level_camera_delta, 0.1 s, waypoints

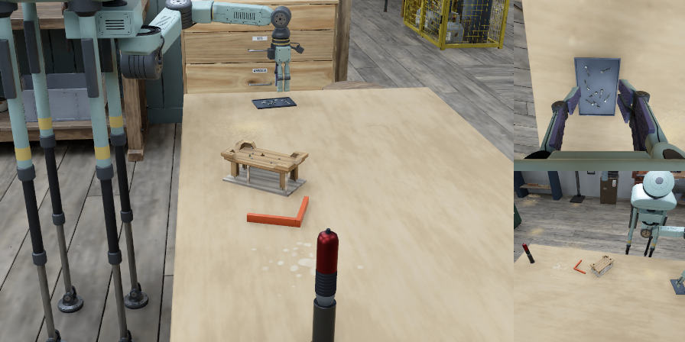R 85 685 2315, 0 100 0, 25 0 -97, 62. Base. Camera 760, 0 41 91, 100 0 0

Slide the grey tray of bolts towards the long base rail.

R477519497500501500544 B501499500
